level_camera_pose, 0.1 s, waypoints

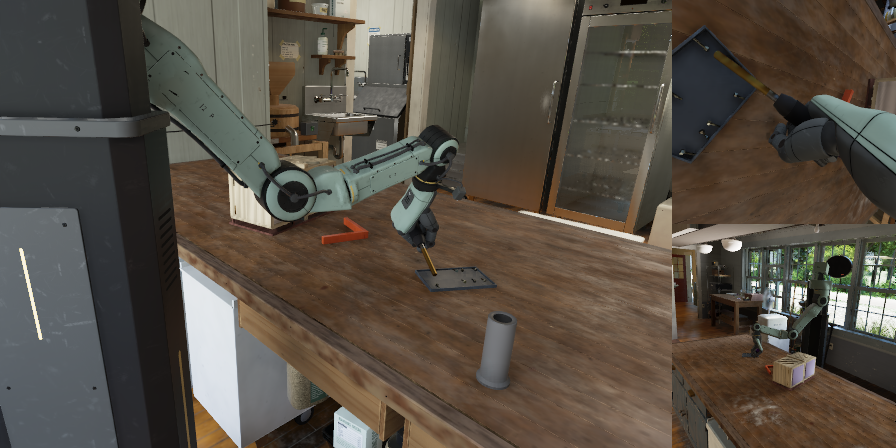R 232 389 1024, 50 75 43, -84 55 3, 0, tips 44 76 123, 27 49 78, 7 48 78, -13 45 71. Base. Camera 425, 1 32 95, 100 -2 0
R558597506550575543416555503000t500500500i500500500m500500500r500500500 B500500500

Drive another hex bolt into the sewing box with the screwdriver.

R561596506568563538429570511000t499503498i501507492m500508494r500508495
